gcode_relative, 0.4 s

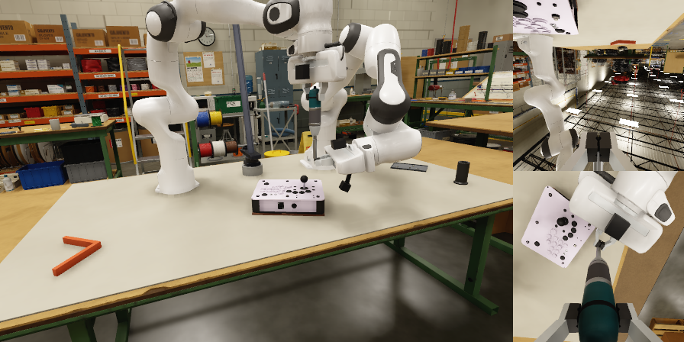R 561 22 1136, 0 1 -100, 98 18 0, 34. L 565 34 949, -34 -93 -15, 94 -35 -1, 2. Camera 1278 -384 1172, -91 29 -29, 32 95 -5

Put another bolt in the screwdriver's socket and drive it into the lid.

T1 G91 G1 X0.0 Y0.0 Z0.0 A0.0 B0.0 C0.0 S0.0
T2 G91 G1 X-0.5 Y0.3 Z-4.8 A0.0 B0.0 C0.0 S0.1
